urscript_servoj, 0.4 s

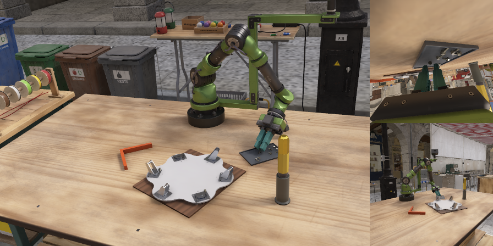R joints -54 45 32 118 -107 92 133, 221 300 30, 76 -26 -60, 33 95 0, 14. Camera 1437 589 783, -80 -39 -45, -39 92 -10
servoj([-0.9461, 0.7809, 0.5512, 2.0656, -1.8727, 1.6141, 2.3192])
rq_move(216)

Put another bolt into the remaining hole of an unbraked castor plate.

servoj([-0.9513, 0.7995, 0.5435, 2.0700, -1.8915, 1.6042, 2.3407])
